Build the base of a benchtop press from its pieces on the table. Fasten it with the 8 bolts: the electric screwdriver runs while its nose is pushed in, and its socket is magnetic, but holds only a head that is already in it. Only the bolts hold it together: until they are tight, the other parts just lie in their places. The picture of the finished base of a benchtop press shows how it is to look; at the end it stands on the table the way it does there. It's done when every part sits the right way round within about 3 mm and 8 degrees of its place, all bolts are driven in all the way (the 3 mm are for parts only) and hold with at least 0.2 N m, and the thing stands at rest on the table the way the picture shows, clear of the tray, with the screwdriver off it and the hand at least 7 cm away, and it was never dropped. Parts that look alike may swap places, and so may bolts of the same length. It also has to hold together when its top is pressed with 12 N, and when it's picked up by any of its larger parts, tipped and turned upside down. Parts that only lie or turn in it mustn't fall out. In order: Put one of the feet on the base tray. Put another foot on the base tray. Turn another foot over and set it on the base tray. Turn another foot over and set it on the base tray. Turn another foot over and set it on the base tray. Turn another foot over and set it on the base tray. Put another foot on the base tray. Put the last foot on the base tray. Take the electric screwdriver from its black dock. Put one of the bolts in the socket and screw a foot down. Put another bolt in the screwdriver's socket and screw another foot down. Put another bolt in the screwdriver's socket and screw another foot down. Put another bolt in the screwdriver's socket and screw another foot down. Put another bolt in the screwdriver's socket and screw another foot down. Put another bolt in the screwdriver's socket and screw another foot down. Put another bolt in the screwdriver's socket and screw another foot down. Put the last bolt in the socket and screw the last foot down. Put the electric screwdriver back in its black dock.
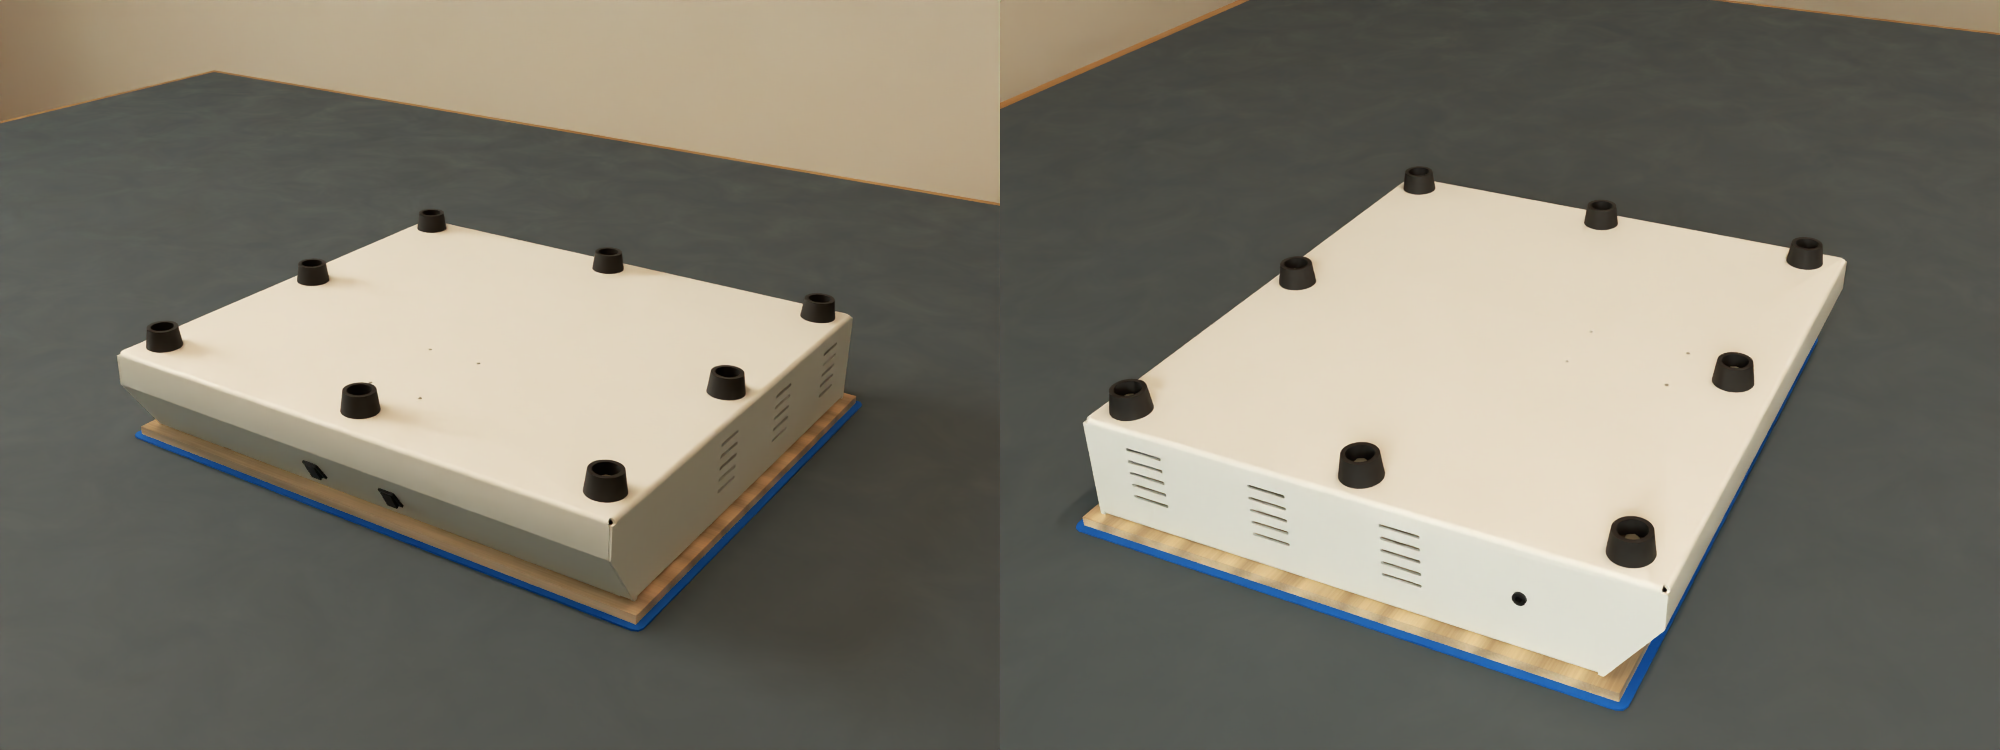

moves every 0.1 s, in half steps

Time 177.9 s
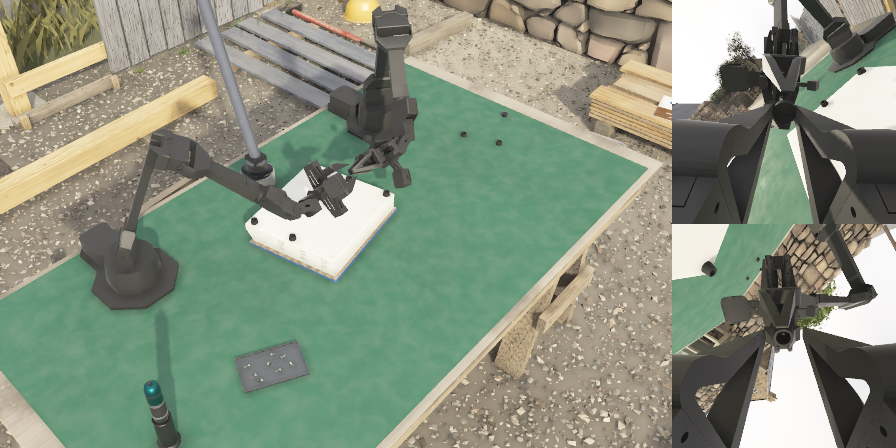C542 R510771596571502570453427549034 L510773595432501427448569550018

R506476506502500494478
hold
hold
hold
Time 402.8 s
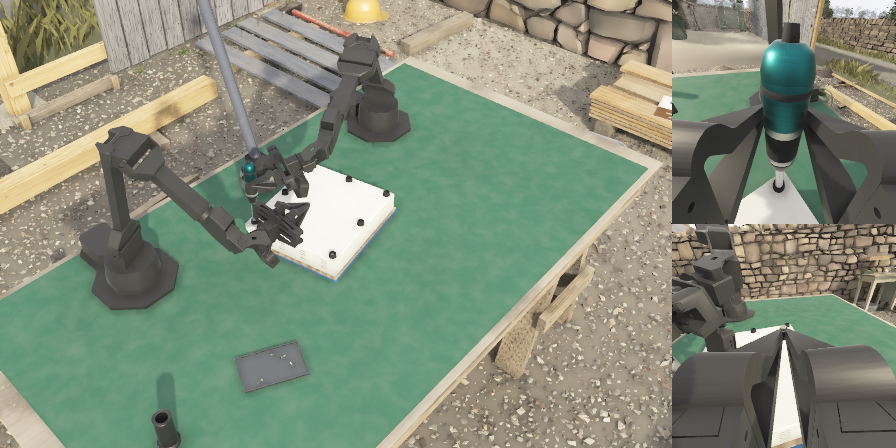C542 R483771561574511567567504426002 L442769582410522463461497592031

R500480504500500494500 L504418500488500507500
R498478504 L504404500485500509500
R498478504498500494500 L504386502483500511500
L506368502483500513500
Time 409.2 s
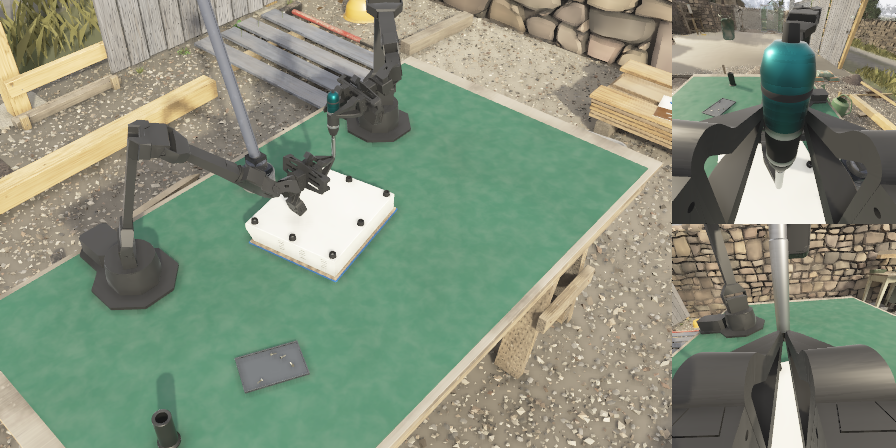C542 R498772609573512567567504426002 L495735606422523441439497579031

hold
hold
hold
hold
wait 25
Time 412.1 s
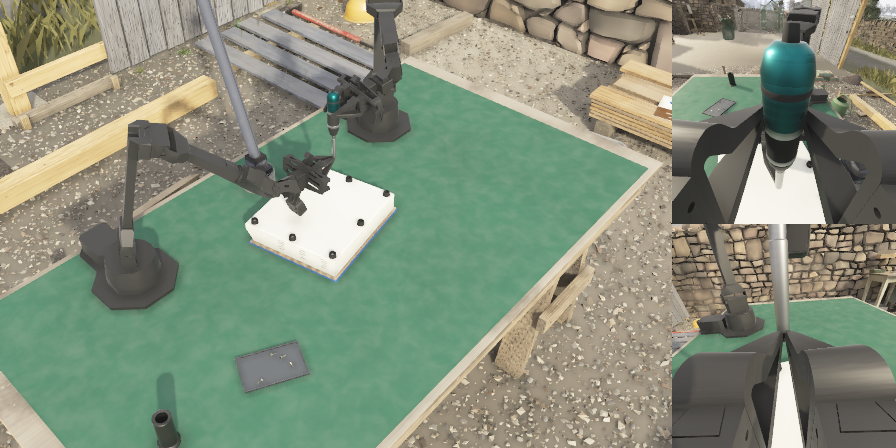C542 R498772609573512567567504426002 L495735606422523441439497579031

R504452504507500490515
R502458502505500490500
R500464502504500492500 L502490500
R500462498503500490500 L502488500498498502500
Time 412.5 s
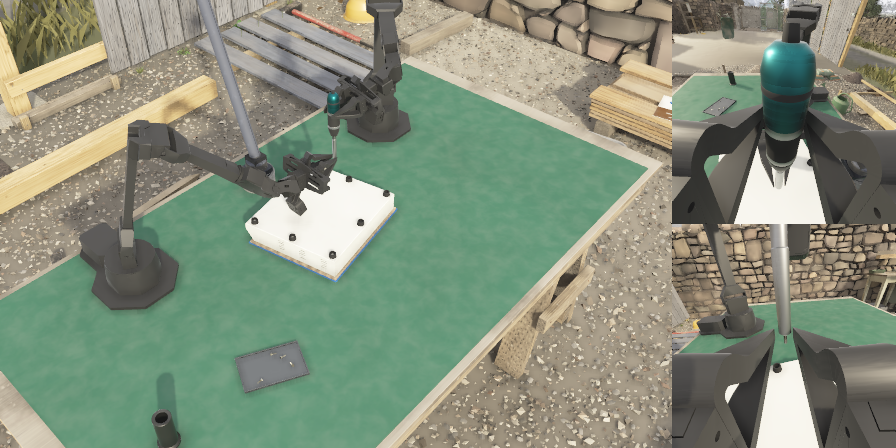C542 R498772609573512567567505426017 L495736606422524442439498580031

R498460494 L502486500498498504500
R493464488
R487468481501500490500 L502480500498498506500
R478472469495500488500 L502472498496498506500
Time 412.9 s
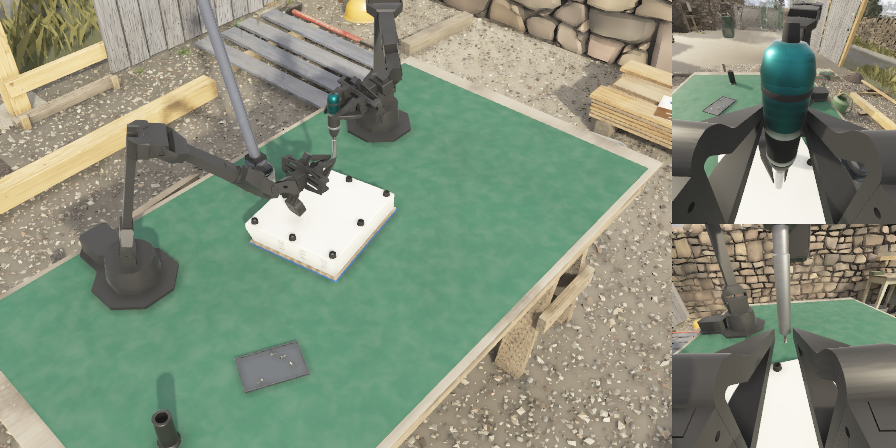C542 R497772608573511567567503426017 L495736606423524441439497579031

R470474456487498483500 L502464496494498506500
R467468440475496475500 L502458492492498506500
R468462426464494466500 L507450486488498505500
R471460410452492457500 L514446471484496505500
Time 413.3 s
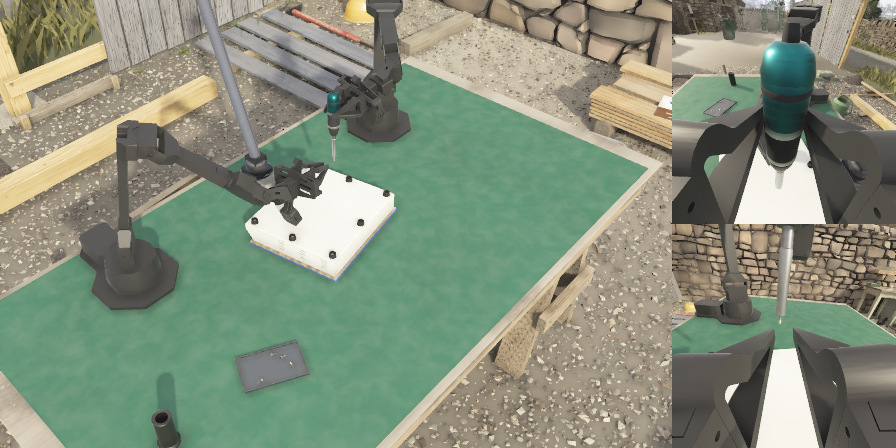C542 R492771599573514567569485429017 L495735605422522441439497579031

R470464398441488451500 L523450455482492503500
R470472386431486448500 L536470432484488503500
R471478378423484447503 L545492414486484503500
R475480372417484447500 L554520403490482503500
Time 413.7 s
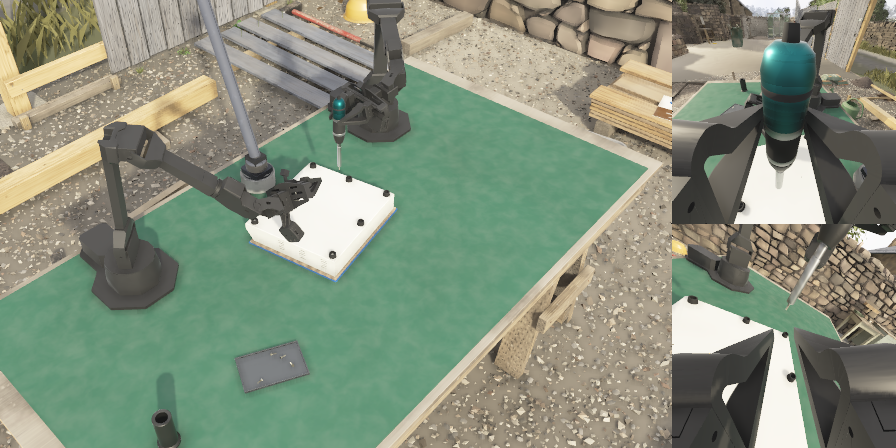C542 R488770582572522566565443449019 L500735595425519436435501576031

R477482368413482447500 L556540399492480504500
R480488365411478451500 L555554407496482504500
R480494363410474455500 L551558419498482502500
R484502361410470461500 L543560440500486502500
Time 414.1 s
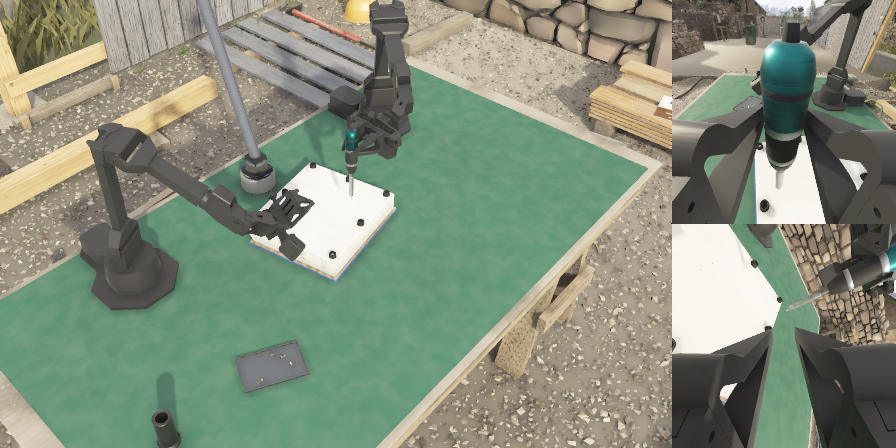C542 R484774560570537561552415492020 L507749581432521430429500570031

R484510361410466467500 L536558460502488502500
R484514363409462473500 L527544478
R484520363411456477500 L523532487500494504500
R484522363413450483500 L516516495
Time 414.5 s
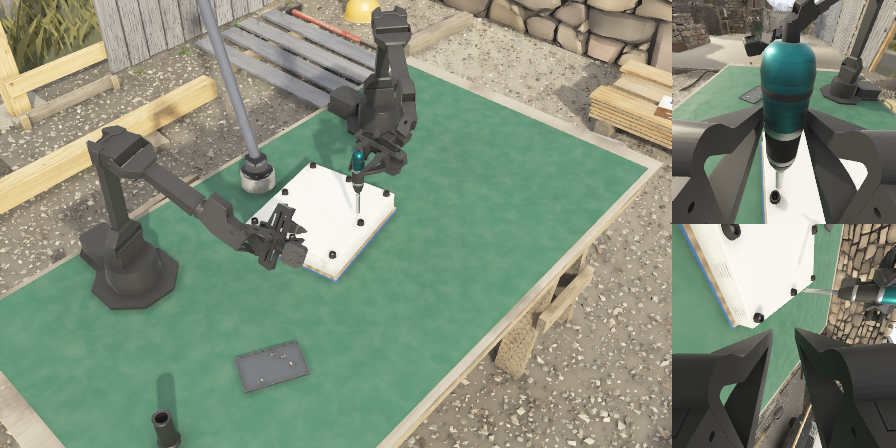C542 R481778540564556553535418545020 L511760577434523428426498567031

R484524363414446489500 L512502497
R484526363416442495500
R482530365418438499500
R482534365422434506500
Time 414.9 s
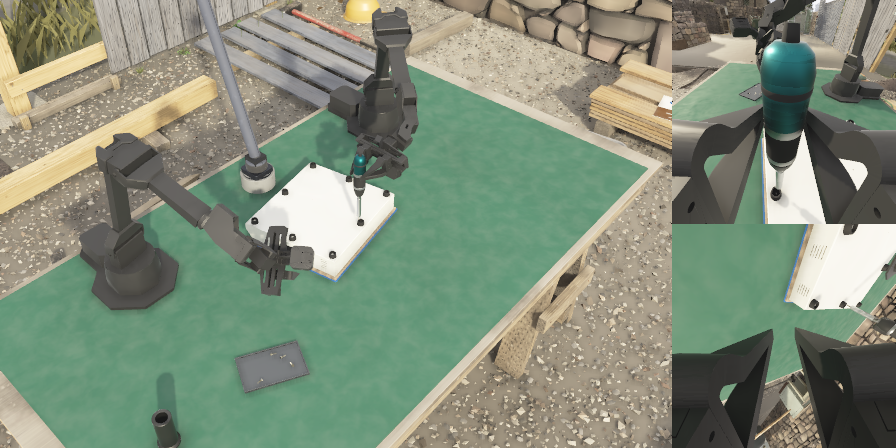C542 R477785519548577542512447584020 L512762577434523428426497567031

R482538365425434510500 L506478498494498502500
R482542367429432516500
R483546373433432518500
R486550387437432520500
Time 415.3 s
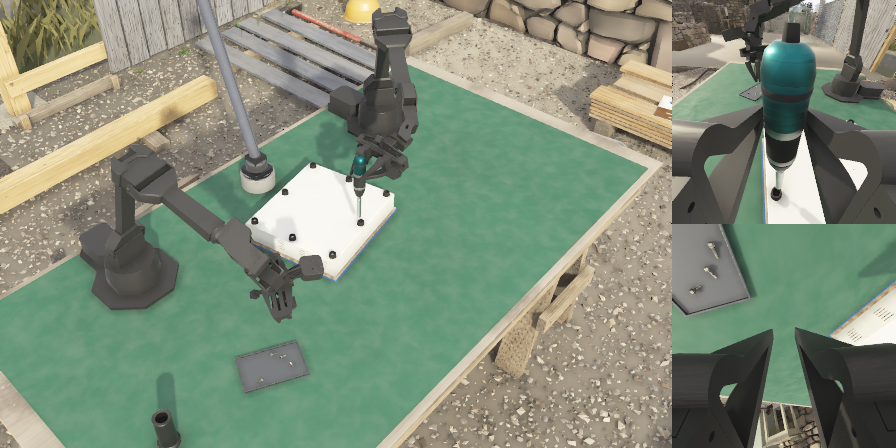C542 R473794500527593524479481596020 L512762577434523428426498567031

R492552401441434521500
R494552422449440521500
R501550444457446520500
R502548466469456514500
